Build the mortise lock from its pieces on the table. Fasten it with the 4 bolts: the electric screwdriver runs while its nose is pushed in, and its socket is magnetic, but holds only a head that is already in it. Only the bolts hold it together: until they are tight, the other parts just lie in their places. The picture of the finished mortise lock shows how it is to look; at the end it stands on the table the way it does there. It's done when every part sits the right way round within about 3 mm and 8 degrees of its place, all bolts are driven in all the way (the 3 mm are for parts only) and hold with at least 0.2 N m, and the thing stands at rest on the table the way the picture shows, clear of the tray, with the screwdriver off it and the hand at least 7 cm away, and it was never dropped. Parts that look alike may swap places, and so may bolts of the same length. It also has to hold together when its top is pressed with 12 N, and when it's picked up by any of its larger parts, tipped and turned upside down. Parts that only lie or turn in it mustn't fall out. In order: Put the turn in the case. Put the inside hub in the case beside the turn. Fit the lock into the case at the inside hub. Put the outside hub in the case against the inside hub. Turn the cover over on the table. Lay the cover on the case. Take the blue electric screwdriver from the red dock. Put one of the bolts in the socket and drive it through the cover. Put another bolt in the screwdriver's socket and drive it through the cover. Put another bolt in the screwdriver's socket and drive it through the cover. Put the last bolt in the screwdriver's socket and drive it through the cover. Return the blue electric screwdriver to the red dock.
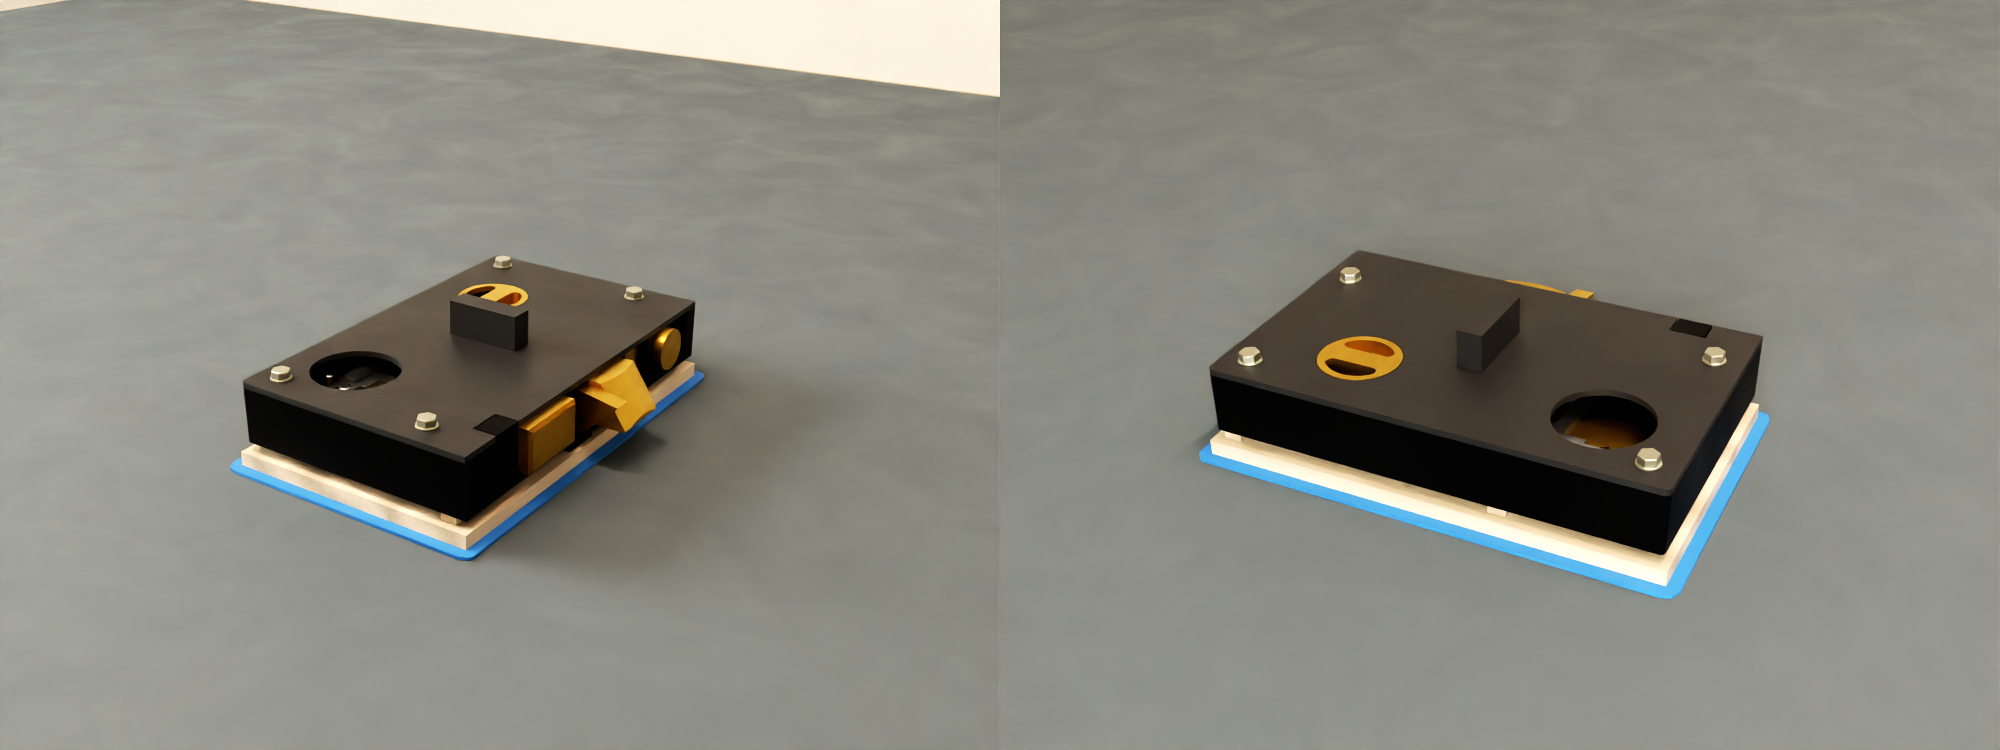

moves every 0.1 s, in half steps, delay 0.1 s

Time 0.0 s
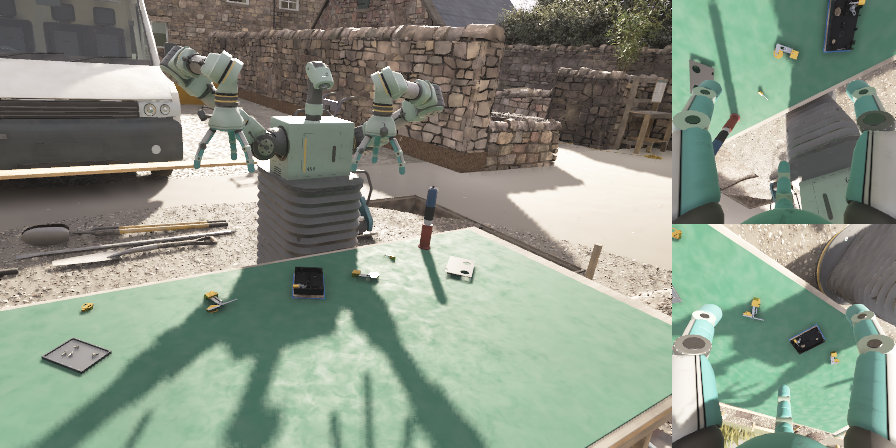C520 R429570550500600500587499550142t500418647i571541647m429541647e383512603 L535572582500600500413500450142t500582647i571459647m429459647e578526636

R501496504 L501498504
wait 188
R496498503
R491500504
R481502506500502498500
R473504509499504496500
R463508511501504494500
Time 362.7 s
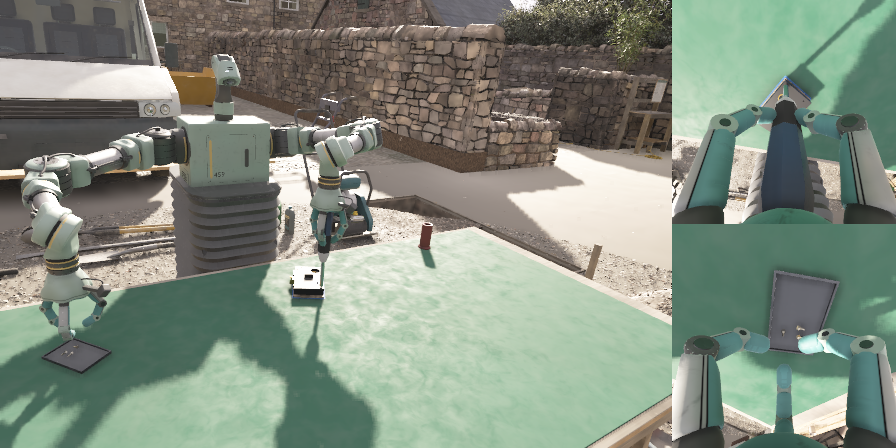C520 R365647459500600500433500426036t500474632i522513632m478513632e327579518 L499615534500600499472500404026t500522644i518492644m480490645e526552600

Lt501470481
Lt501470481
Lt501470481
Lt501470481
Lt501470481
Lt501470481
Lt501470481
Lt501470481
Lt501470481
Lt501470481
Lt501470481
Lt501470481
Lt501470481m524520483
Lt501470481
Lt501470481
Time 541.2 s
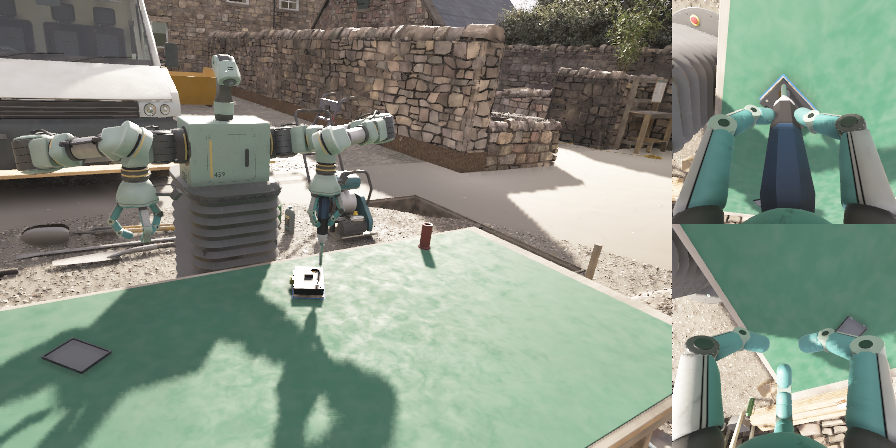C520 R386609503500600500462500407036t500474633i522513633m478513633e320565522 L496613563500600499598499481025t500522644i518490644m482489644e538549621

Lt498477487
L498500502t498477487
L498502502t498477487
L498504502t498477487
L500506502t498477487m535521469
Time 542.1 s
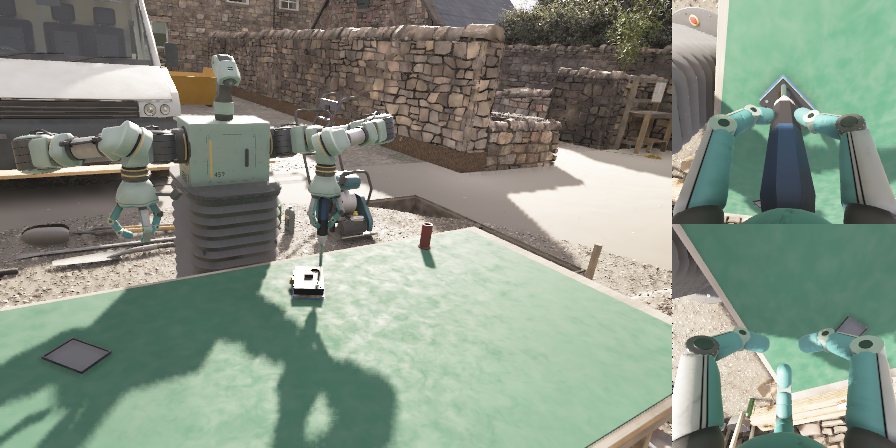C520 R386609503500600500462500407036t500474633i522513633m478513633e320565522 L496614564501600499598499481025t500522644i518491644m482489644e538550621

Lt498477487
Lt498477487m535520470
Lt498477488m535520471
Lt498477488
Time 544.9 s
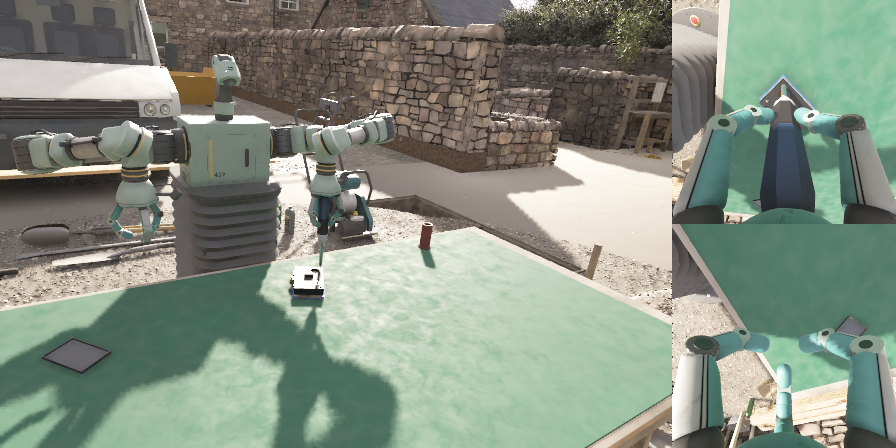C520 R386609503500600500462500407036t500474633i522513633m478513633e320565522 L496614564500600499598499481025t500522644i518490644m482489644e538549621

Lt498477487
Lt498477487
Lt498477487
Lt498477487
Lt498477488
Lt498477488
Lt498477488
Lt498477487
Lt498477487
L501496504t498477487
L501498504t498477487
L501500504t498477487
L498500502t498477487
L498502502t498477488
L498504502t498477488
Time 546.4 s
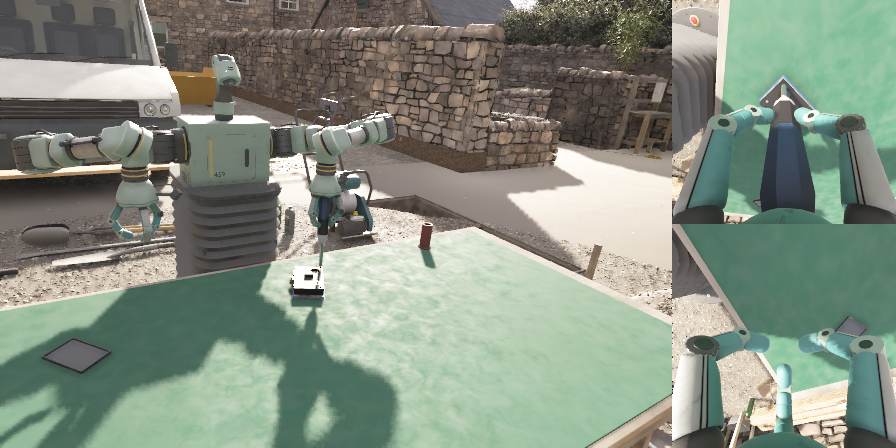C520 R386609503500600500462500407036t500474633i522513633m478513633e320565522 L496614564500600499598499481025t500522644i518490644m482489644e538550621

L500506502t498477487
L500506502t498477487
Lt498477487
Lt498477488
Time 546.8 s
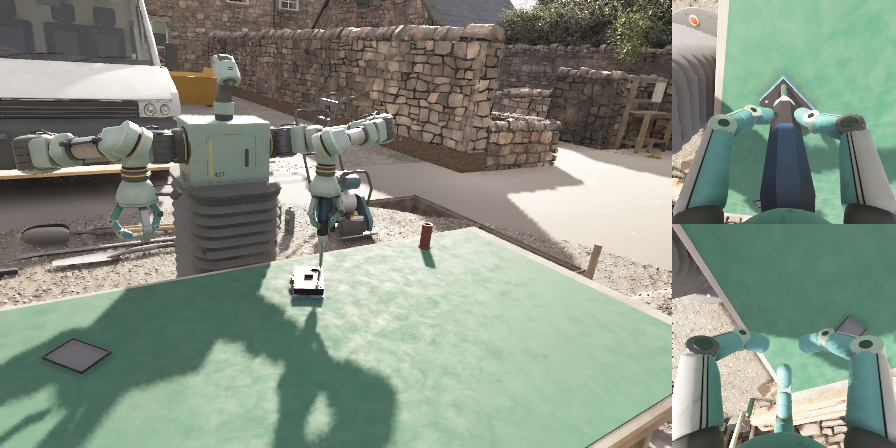C520 R386609503500600500462500407036t500474633i522513633m478513633e320565522 L496614564501600499598499481025t500522644i518490644m482489644e538550621

Lt498477487m536521469
Lt498477487
Lt498477488m535520471
Lt498477487m534520471
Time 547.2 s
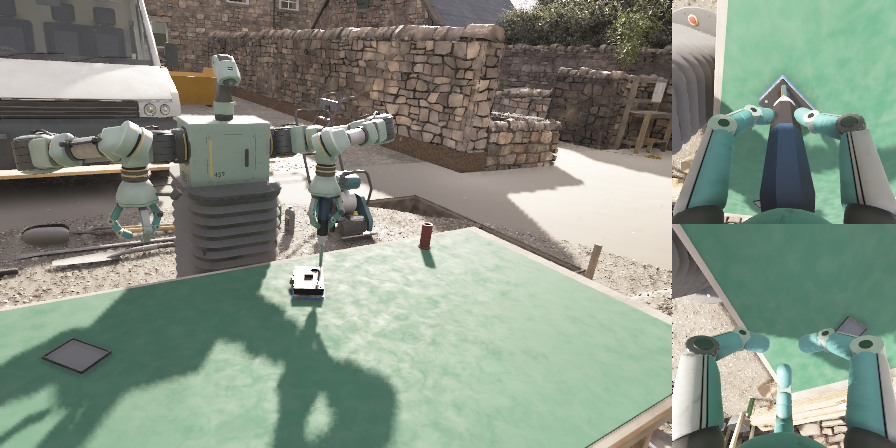C520 R386610503500600500462500407036t500474633i522513633m478513633e320565522 L496614563501600498598499481025t500522644i518490644m482489644e538550621

Lt498477488m535520471
Lt498477487
Lt498477487
Lt498477488
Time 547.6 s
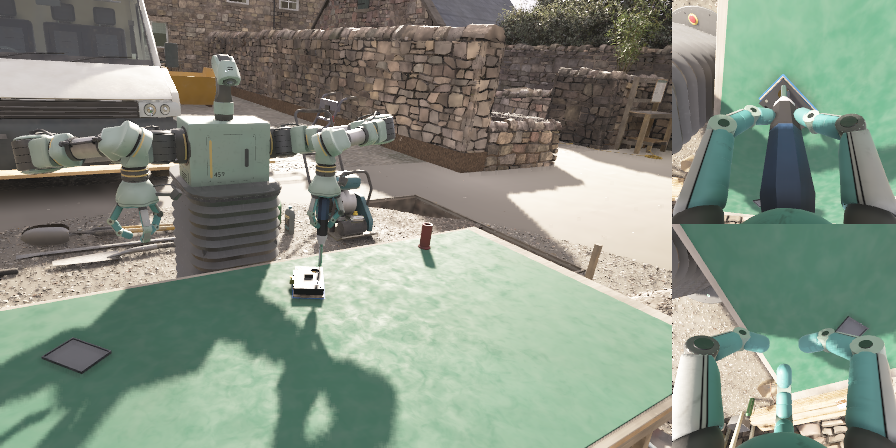C520 R386609503500600500462500407036t500474633i522513633m478513633e320565522 L496614563500600498598499481025t500522644i518490644m482489644e538550621

L501504504t498477488
Lt498477488
Lt498477488
Lt498477487m535520470
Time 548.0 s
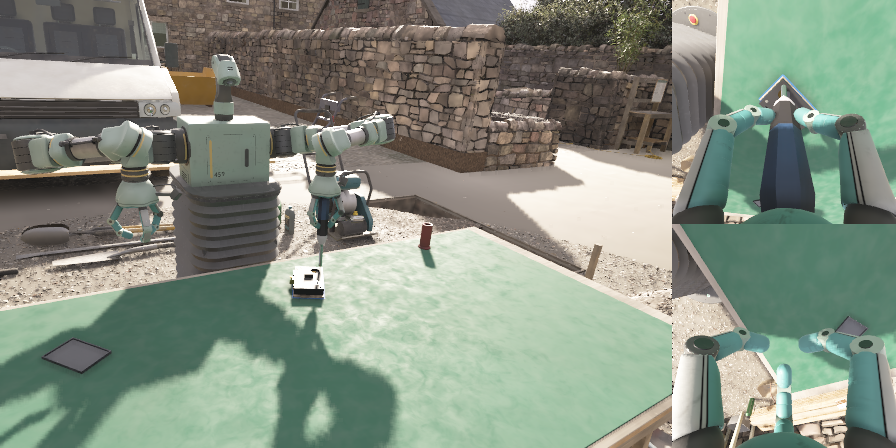C520 R386609503500600500462500407036t500474633i522513633m478513633e320565522 L496615563501600498598499481025t500522644i518490644m482489644e538550621

Lt498477488
Lt498477488m535520471
Lt498477488m534520472
Lt498477488i469511480
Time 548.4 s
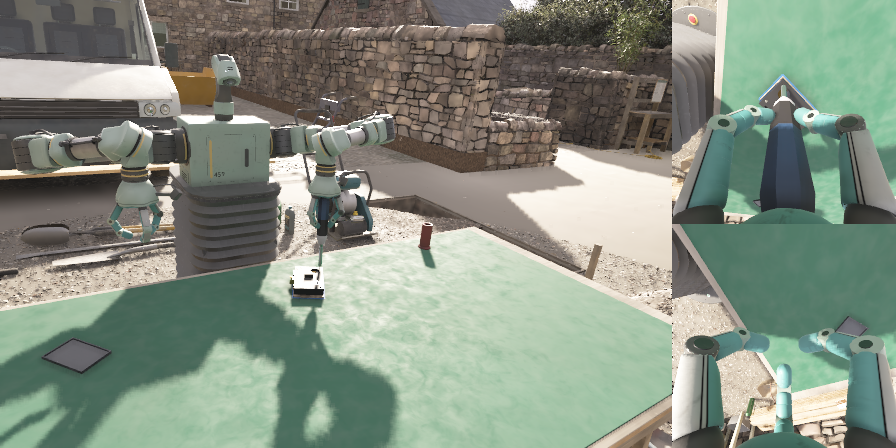C520 R386609503500600500462500407036t500474633i522513633m478513633e320565522 L496615563500600498598499481025t500521644i518490644m482489644e538550621

Lt498477487m535521470
L501502504t498477487
L501498504t498477487m535520471
L501494506t498477488m534520472
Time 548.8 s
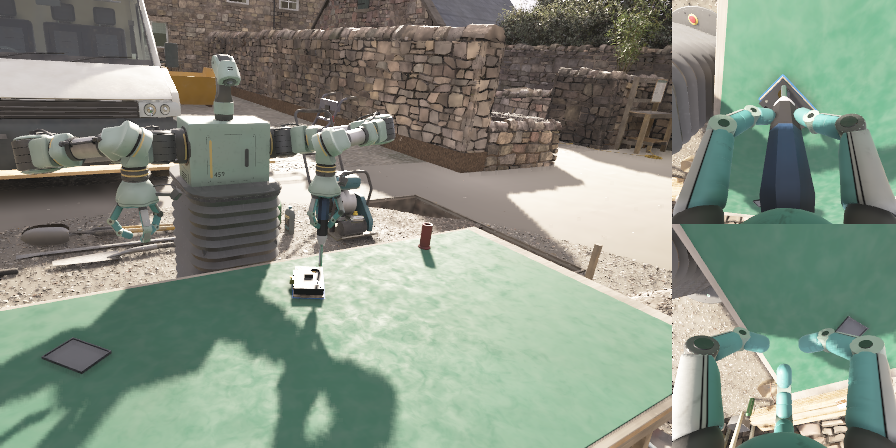C520 R386609503500600500462500407036t500474633i522513633m478513633e320565522 L496614563500600498598499481025t500521644i517490644m482489644e538550621

L501492506t498477488
L501492504t498477488m535520471
Lt498477488m536520470
Lt498477487m535520470
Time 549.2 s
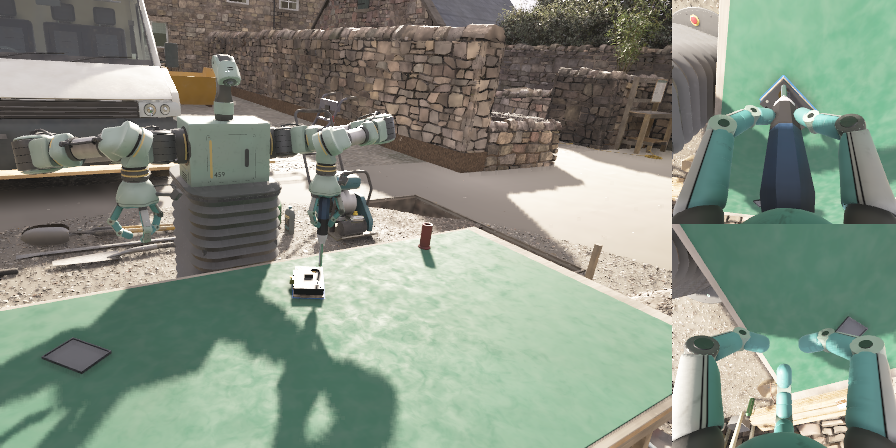C520 R386610503500600500462500407036t500474633i522513633m478513633e320565522 L496614564500600499598500481025t500522644i518490644m482489644e538550621

Lt498477487
Lt498477487
Lt498477487
Lt498477487
Lt498477487
Lt498477487
Lt498477487
Lt498477487
Lt498477487
Lt498477487m535521470
Lt498477487
Lt498477487
Lt498477487
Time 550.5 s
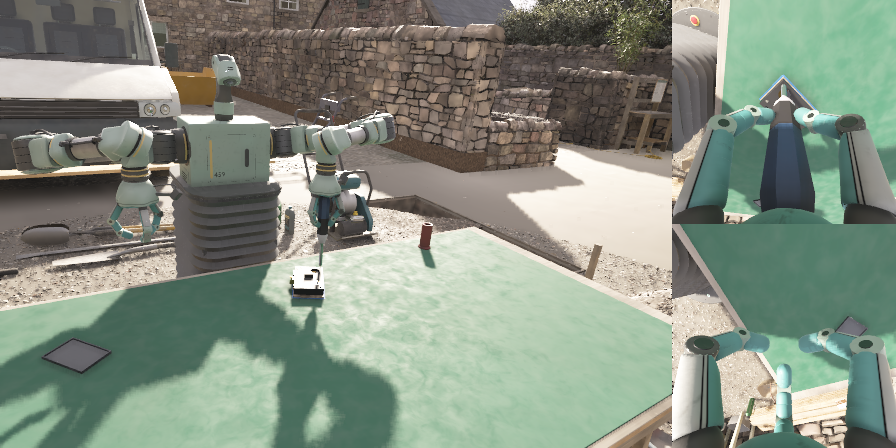C520 R386609503500600500462500407036t500474633i522513633m478513633e320565522 L497614564500600499598499481025t500522644i518490644m482489644e538550621

L501494504t498477487
L501496504t498477487
Lt498477487
L501500504t498477487
L500502502t498477487
L500502502t498477487m535520470
L498504502t498477488m535520471
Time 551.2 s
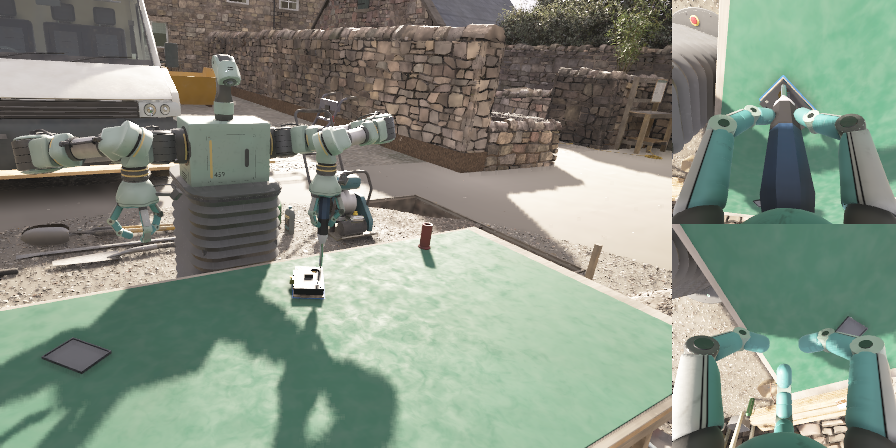C520 R386609503500600500462500407036t500474633i522513633m478513633e320565522 L497614564500600499598499481025t500522644i518490644m482489644e538550622

Lt498477487m535520470
L500506502t498477487
Lt498477488m535521470
Lt498477487
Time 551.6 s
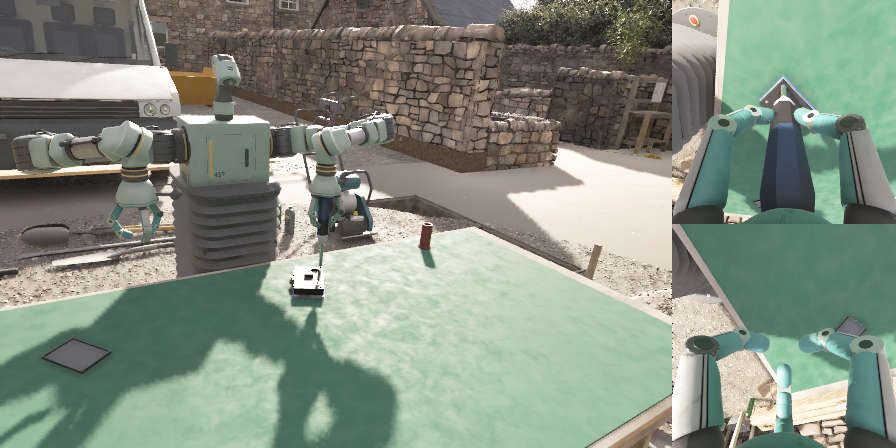C520 R386609503500600500462500407036t500474633i522513633m478513633e320565522 L497614564501600499598499481025t500521644i518490644m482489644e538550621

Lt498477487
Lt498477487
Lt498477488m535520471
Lt498477487
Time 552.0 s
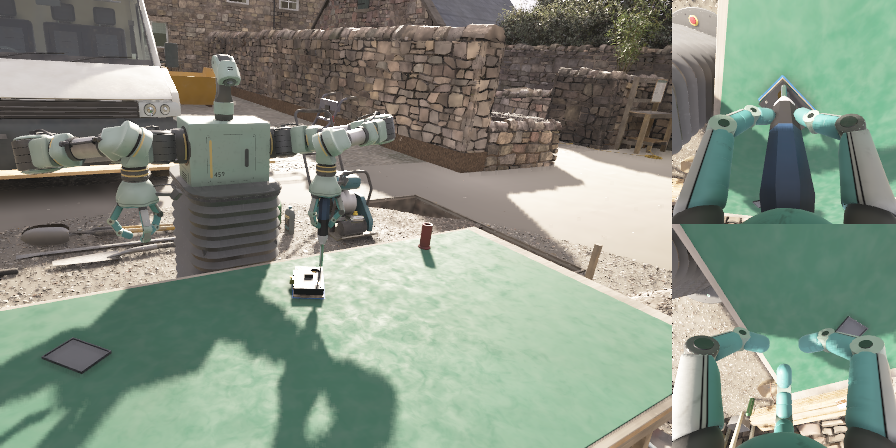C520 R386609503500600500462500407036t500474633i522513633m478513633e320565522 L497614563501600499598499481025t500521644i518490644m482489644e538550621

Lt498477487
Lt498478488
Lt498477488
Lt498478488
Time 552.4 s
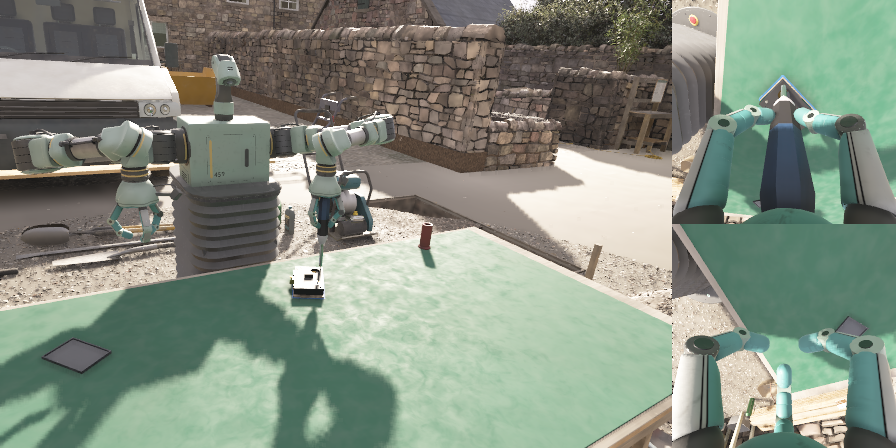C520 R386609503500600500462500407036t500474633i522513633m478513633e320565522 L497614564501600499598499481025t500521644i518490644m482489644e538550621

Lt498477487m535521470
Lt498478488
Lt498477487
Lt498477488m535520471
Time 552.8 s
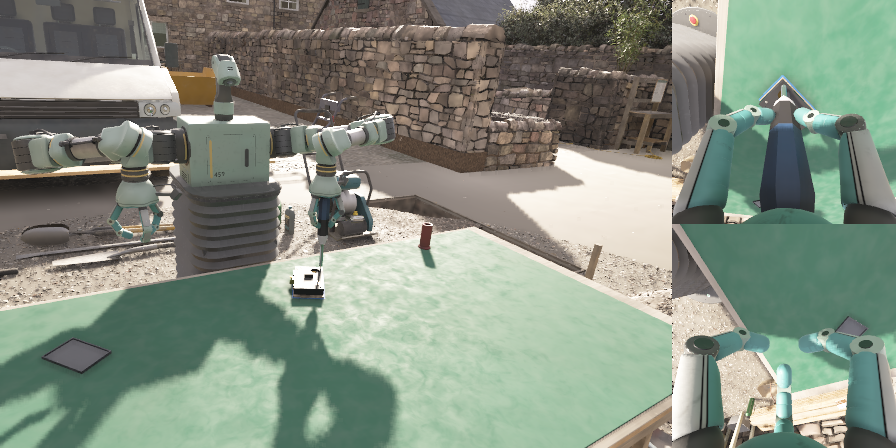C520 R386609503500600500462500407036t500474633i522513633m478513633e320565522 L497614564501600499598499481025t500521644i518490644m482489644e538550621

L499498504t498477487m534520471
L501494504t498478488m535520471
L501492504t498477487m535521470
L501492504t498477487
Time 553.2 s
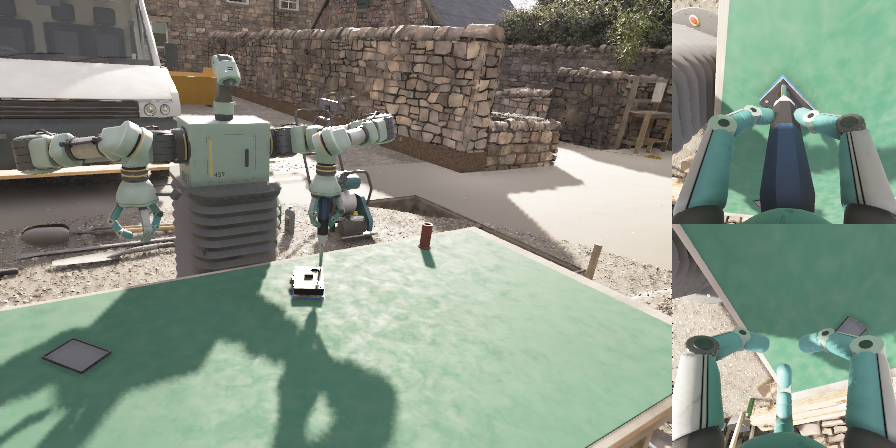C520 R386609503500600500462500407036t500474633i522513633m478513633e320565522 L497614564501600499598499481025t500521644i518490644m482489644e538550621

L501492504t498477488m535520471
Lt498477488
Lt498477487m535520470
Lt498477488m535521470
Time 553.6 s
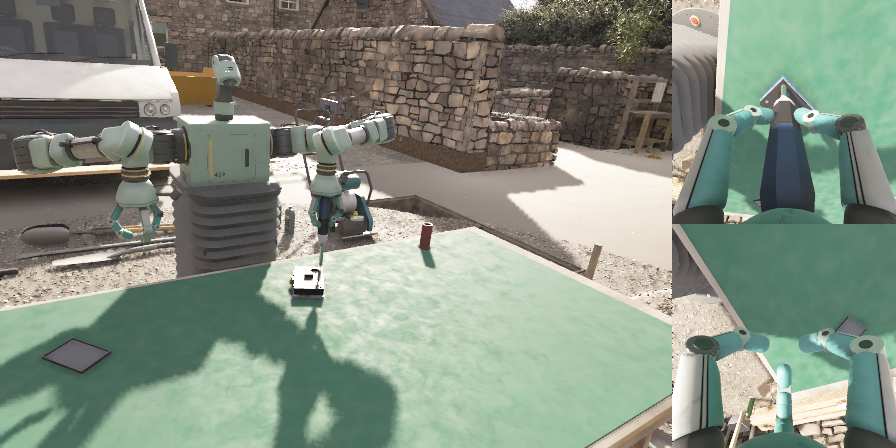C520 R386609503500600500462500407036t500474633i522513633m478513633e320565522 L497613564500600499598499481025t500522644i518490644m482489644e538550622

L498494502t498477487
Lt498477487
Lt498477487
Lt498477487
Lt498477487
Lt498477487
Lt498477487
Lt498477487
Lt498477487
Lt498477487
L498498502t498477487
Lt498477487
L498500502t498477487
L501500504t498477487
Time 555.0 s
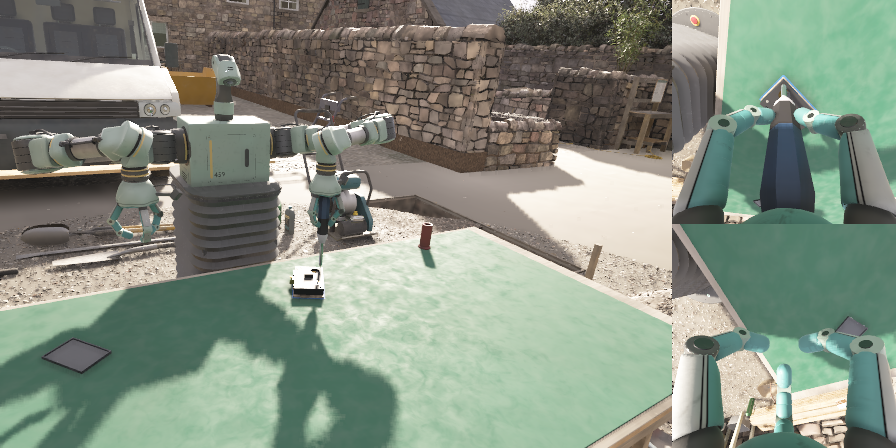C520 R386609503500600500462500407036t500474633i522513633m478513633e320565522 L496614564500600499598499481025t500522644i518490644m482489644e538550621

L501502504t498477487
L501502504t498477488
L501504504t498478487m534520471
L500506502t498477487
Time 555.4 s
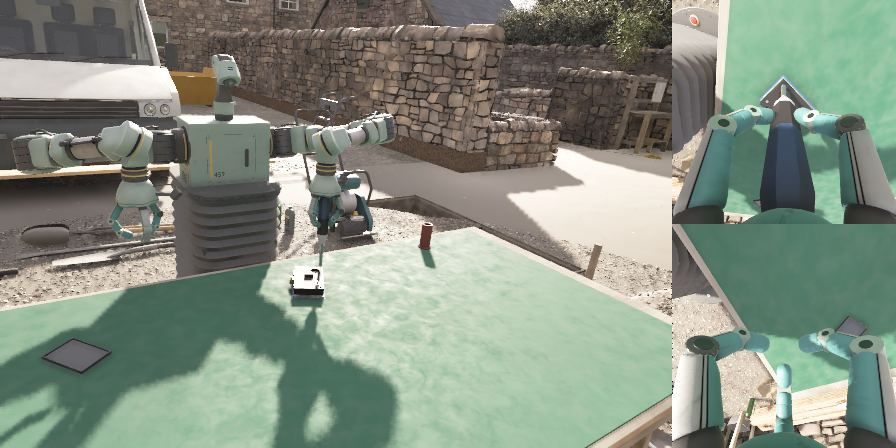C520 R386609503500600500462500407036t500474633i522513633m478513633e320565522 L496614564500600499598499481025t500522644i518490644m482489644e538550622

Lt498477488m535520471
Lt498478488
Lt498478488
Lt498478488m535521470
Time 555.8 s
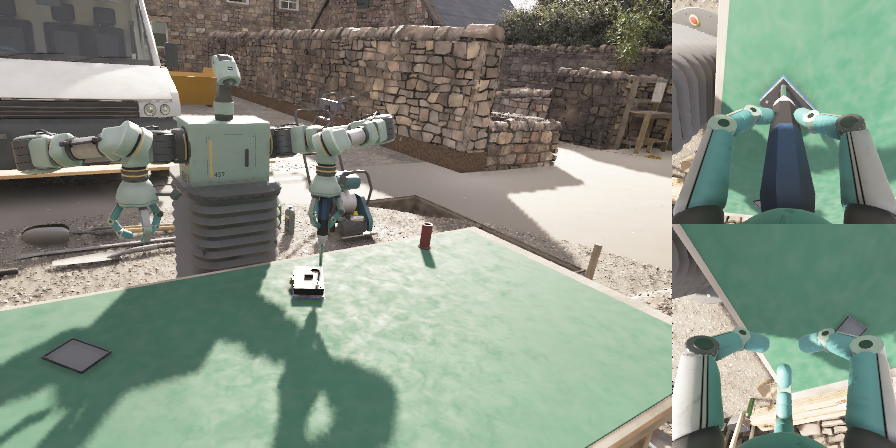C520 R386609503500600500462500407036t500474633i522513633m478513633e320565522 L496614564501600499598499481025t500521644i518490644m482489644e538550621

Lt498478488
Lt498478488
Lt498478487
Lt498478488
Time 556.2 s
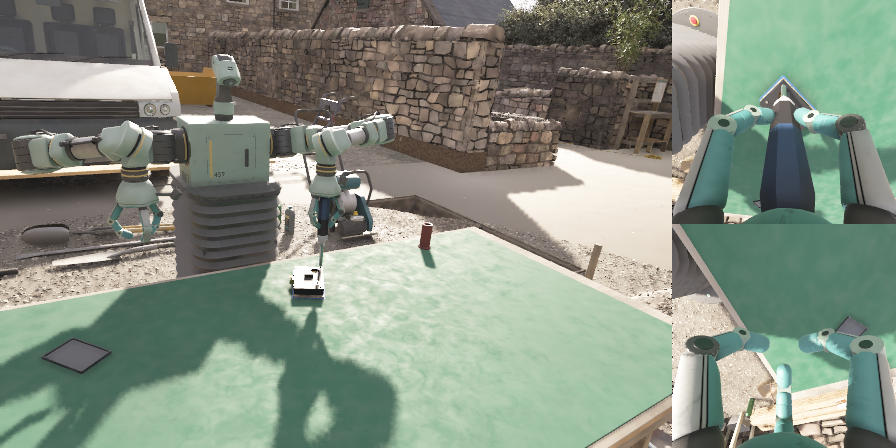C520 R386609503500600500462500407036t500474633i522513633m478513633e320565522 L497614564501600499598499481025t500521644i518490644m482489644e538550621

Lt498478488m535520471
Lt498478487m534520471
Lt498478488m535521471
Lt498478488m535521470
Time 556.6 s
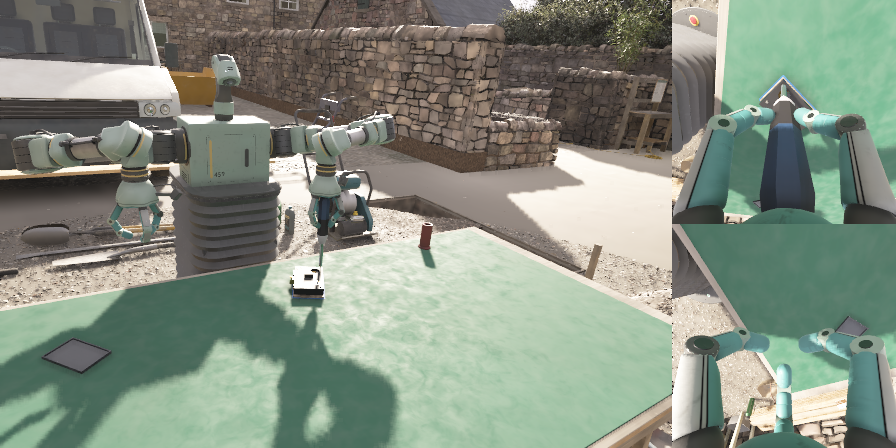C520 R386609503500600500462500407036t500474633i522513633m478513633e320565522 L496614564501600499598499481025t500521644i518490644m482489644e538550621

L501500504t498478488m535520471
L501498504t498478488
L501494504t498478488
L499492504t498478488
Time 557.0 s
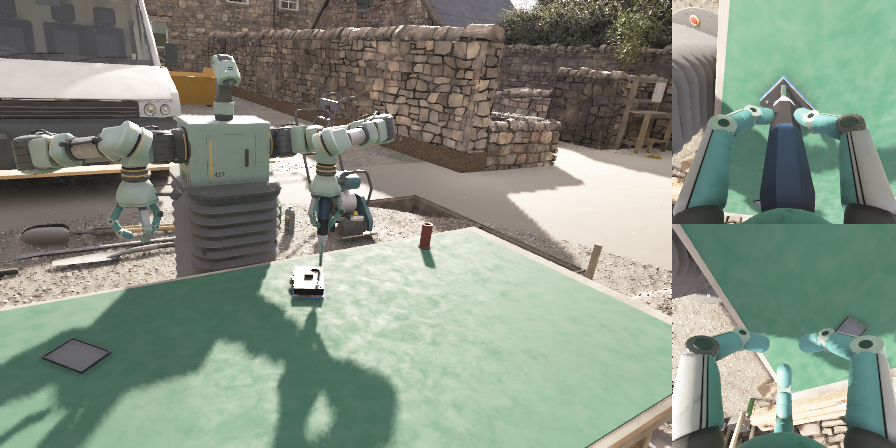C520 R386609503500600500462500407036t500474633i522513633m478513633e320565522 L496614564500600499598499481025t500521644i518490644m482489644e538550622

L498492502t498478488
L498492502t498478488
Lt498478488m535521470
Lt498478488
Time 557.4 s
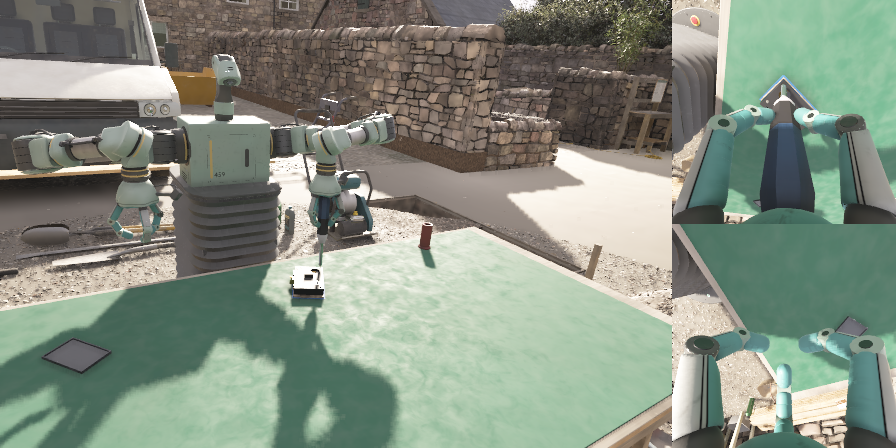C520 R386609503500600500462500407036t500474633i522513633m478513633e320565522 L496614564500600499598499481025t500521644i518490644m482489644e538550621

Lt498478487
Lt498478488
L500494502t498478488
Lt498478488
Lt498478488
Lt498478488
Lt498478488
Lt498478488
Lt498478488
Lt498478488
L501496504t498478488
L501498504t498478488
Lt498478488
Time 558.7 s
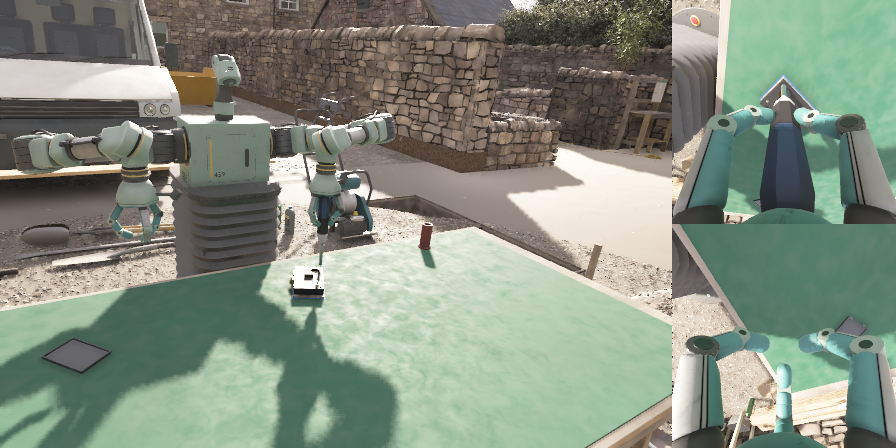C520 R386609503500600500462500407036t500474633i522513633m478513633e320565522 L497613564500600499598499481025t500521644i518490644m482489644e538550622

L498500502t498478488
L498502502t498478488
L498502502t498478488
L500504502t498478488
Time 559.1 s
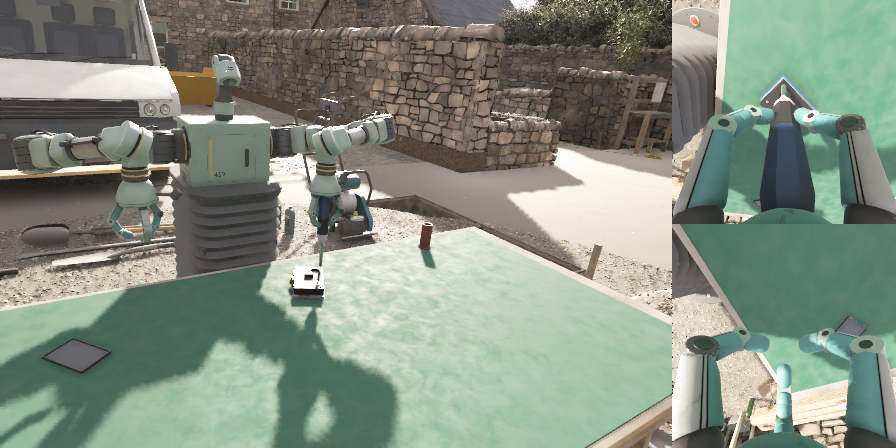C520 R386609503500600500462500407036t500474633i522513633m478513633e320565522 L496614564501600499598499481025t500521644i518490644m482489644e538550622

L500506502t498478488i469510480
Lt498478488
Lt498478488
Lt498478488m534520471
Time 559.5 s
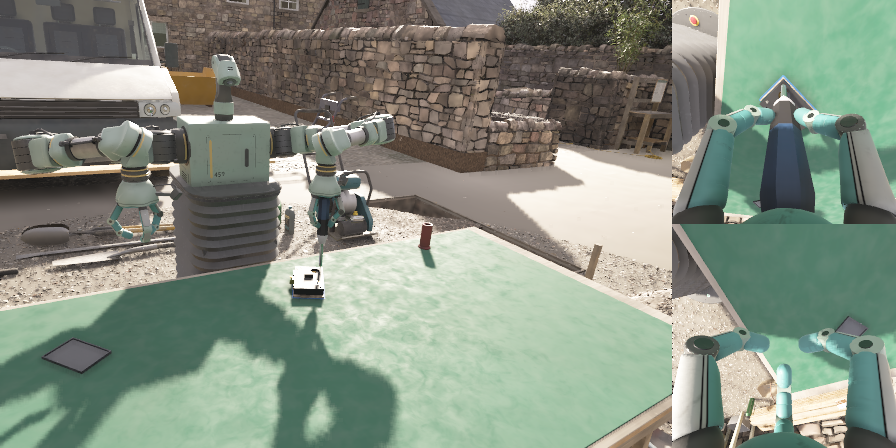C520 R386609503500600500462500407036t500474633i522513633m478513633e320565522 L496614564501600499598499481025t500521644i518490644m482489644e538550621

Lt498478488
Lt498478488
Lt498478488
Lt498478488m535521471
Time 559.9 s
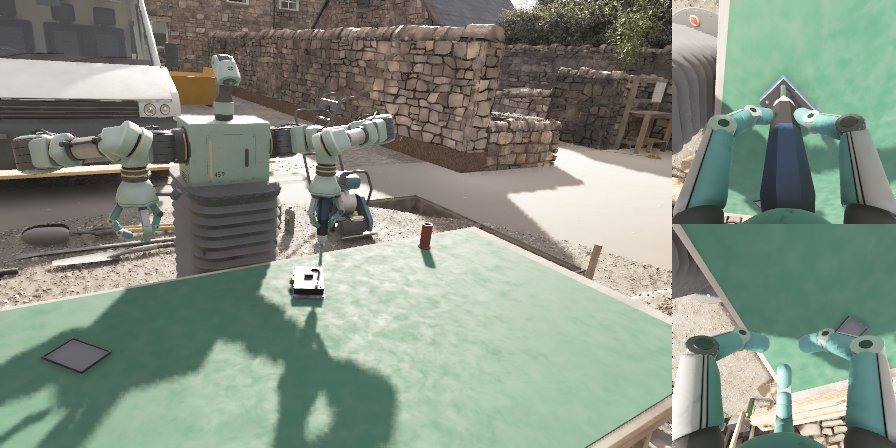C520 R386609503500600500462500407036t500474633i522513633m478513633e320565522 L496614564500600499598499481025t500521644i518490644m482489644e538550621

Lt498478488m535521470
Lt498478488
Lt498478488m534520471
Lt498478488
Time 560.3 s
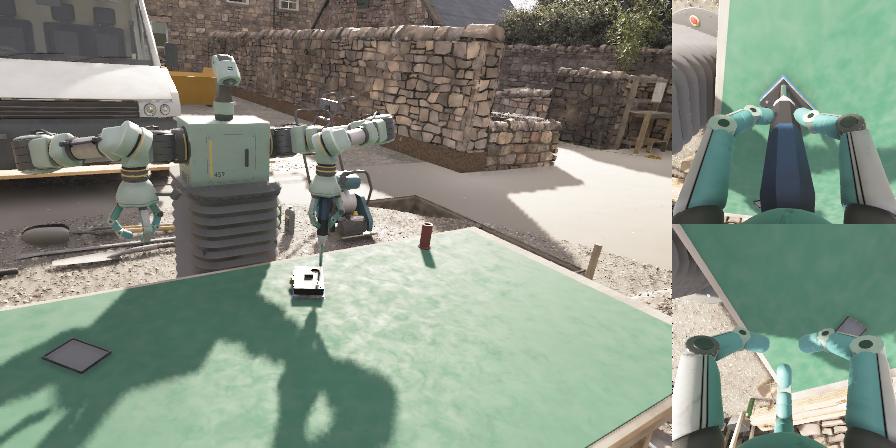C520 R386609503500600500462500407036t500474633i522513633m478513633e320565522 L496614564501600499598499481025t500521644i518490644m482489644e538550621

Lt498478488
Lt498478488m535521471
L501500504t498478488
L501494504t498478488m534520471
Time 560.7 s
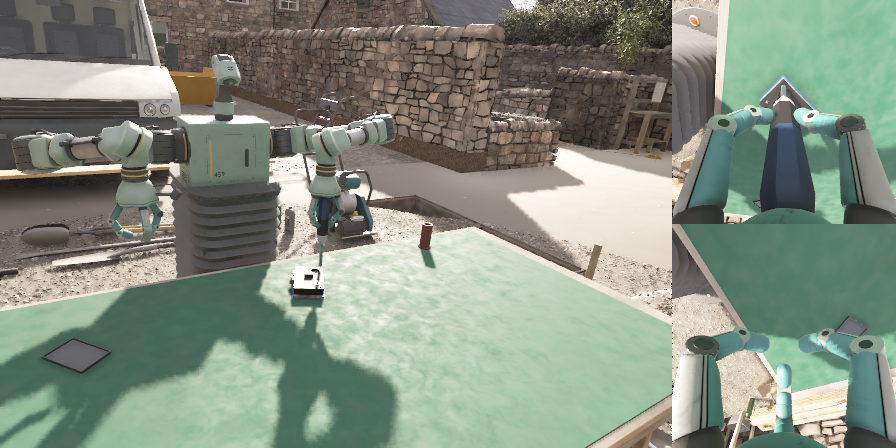C520 R386609503500600500462500407036t500474633i522513633m478513633e320565522 L496614564501600499598499481025t500521644i518490644m482489644e538550621

L500492502t498478488
L500490502t498478488
Lt498478488m535521471
Lt498478488m535521470
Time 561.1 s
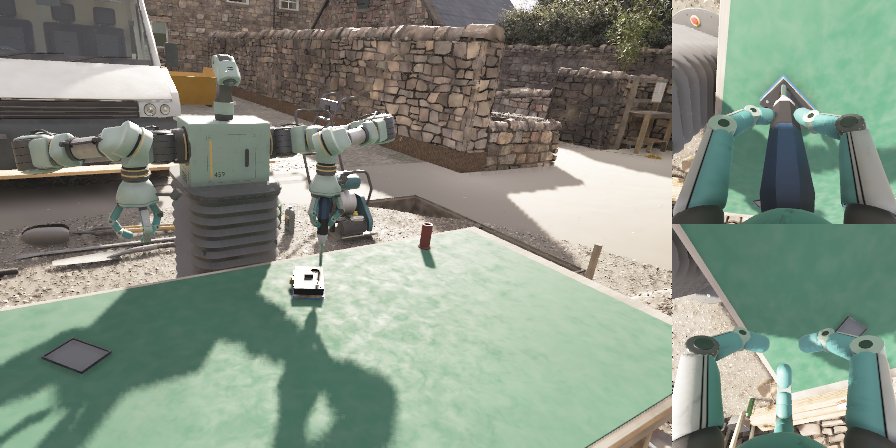C520 R386610503500600500462500407036t500474633i522513633m478513633e320565522 L497614564500600499598499481025t500521644i517490644m482489644e538550621

L498492502t498478488
Lt498478488
Lt498478488
Lt498478488
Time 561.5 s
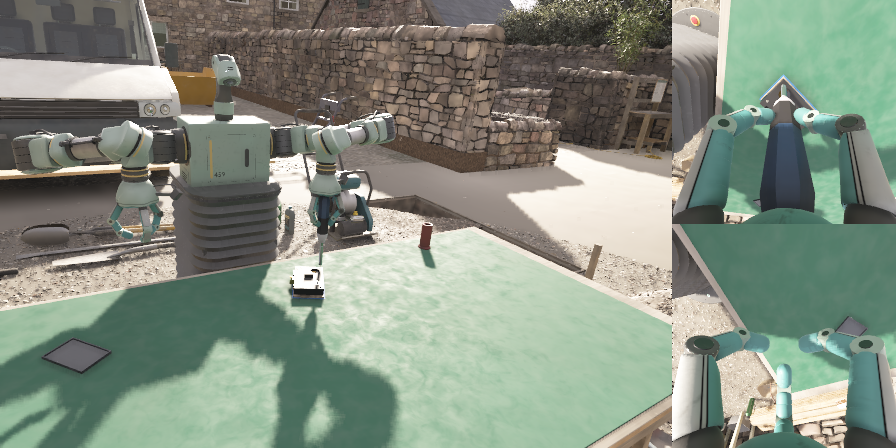C520 R386609503500600500462500407036t500474633i522513633m478513633e320565522 L496613564500600499598499481025t500521644i517490644m482489644e538550621

Lt498478488
Lt498478488
Lt498478488
Lt498478488
Lt498478488
Lt498478488
Lt498478488
Lt498478488
Lt498478488
Lt498478488
L501496504t498478488
Lt498478488i469511479m535520470
L501498504t498478488
Lt498478488
L500500502t498478488
L500500502t498478488
L500502502t498478488
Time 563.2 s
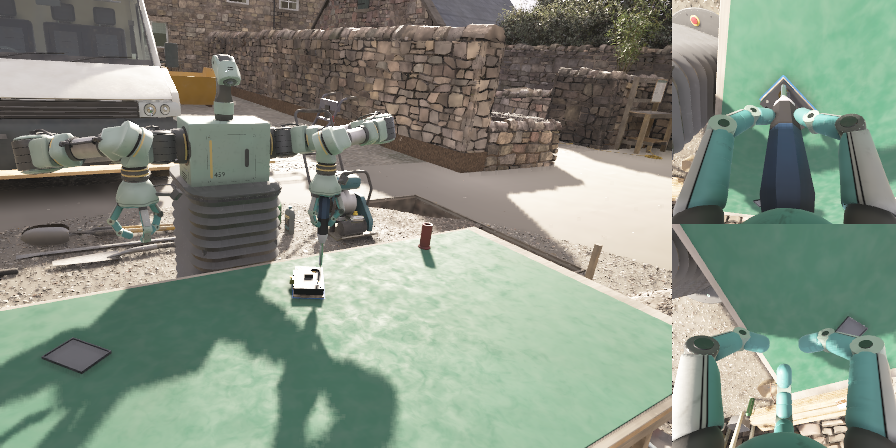C520 R386609503500600500462500407036t500474633i522513633m478513633e320565522 L497614564500600499598499481025t500521644i518490644m482489644e538550622

L500502502t498478488
L501504504t498478488
Lt498478488
L501504504t498478488
Lt498478488m535520471
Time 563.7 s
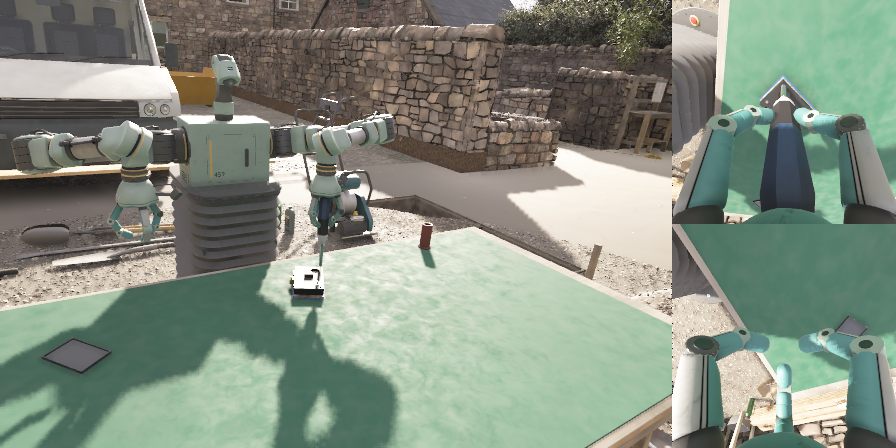C520 R386609503500600500462500407036t500474633i522513633m478513633e320565522 L497614564500600499598499481025t500521644i518490644m482489644e538550622

Lt498478488
Lt498478488
Lt498478488m535521470
Lt498478488
Lt498478488
Lt498478488m534520471
Lt498478488
Lt498478488
Lt498478488m535521470
Lt498478488
Lt498478488
L498498502t498478488m534520471
L498494502t498478488
L498490502t498478488m535520470
